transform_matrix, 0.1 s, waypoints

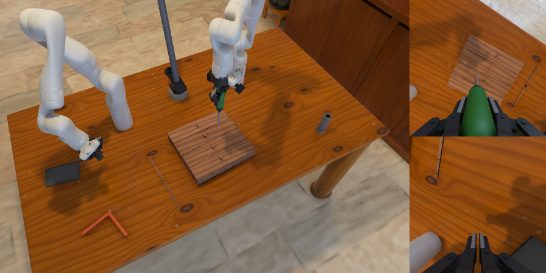R 259 -489 868, -13 24 -96, 37 -89 -27, 4. L 377 39 1076, 1 -2 -100, 50 -86 2, 37. Camera 1078 -391 1966, -51 27 -82, 45 89 1
right matrix: 0.919 0.372 -0.133 0.259 0.394 -0.888 0.236 -0.489 -0.030 -0.269 -0.963 0.868; gripper: 0.004
left matrix: 0.865 0.502 0.010 0.377 0.502 -0.864 -0.017 0.039 0.000 0.020 -1.000 1.076; gripper: 0.037

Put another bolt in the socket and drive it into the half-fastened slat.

right matrix: 0.989 -0.113 -0.099 0.246 -0.094 -0.980 0.175 -0.510 -0.116 -0.163 -0.980 0.861; gripper: 0.008
left matrix: 0.864 0.503 0.010 0.377 0.503 -0.864 -0.017 0.038 0.000 0.020 -1.000 1.077; gripper: 0.000
